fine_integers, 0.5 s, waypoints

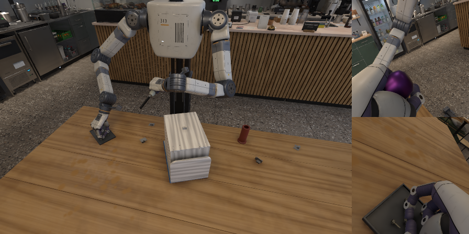R 483 -332 -2, 8 7 -99, 95 -32 6, 0, tips 17 41 105, 24 51 106, 6 45 63, -10 42 56, -22 42 51. L 315 -40 237, -44 -22 -87, 25 90 -36, 0, tips 36 -63 103, 20 -34 73, 5 -34 72, -9 -31 65, -22 -30 62. Base. Camera 1101 232 712, -77 -17 -62, -22 98 0
48350,-33201,-190,-25429,-18255,-1687,0,1738,4063,10490,2434,5149,10619,641,4515,6282,-1040,4233,5613,-2198,4198,5103,31544,-3972,23718,-4556,-26521,4278,0,3623,-6271,10341,1981,-3437,7299,508,-3411,7166,-883,-3149,6471,-2165,-3038,6177,0,0,0

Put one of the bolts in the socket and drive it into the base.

48351,-33239,1003,-25462,-18257,-1686,0,1900,4323,10476,1948,4953,10526,640,4403,6676,-1039,4181,5970,-2093,4088,5360,31532,-3930,23800,-4575,-26575,4268,0,3325,-7352,9635,2240,-4439,5399,648,-4118,5283,-993,-4138,5354,-2145,-3953,4891,-1,14,-2
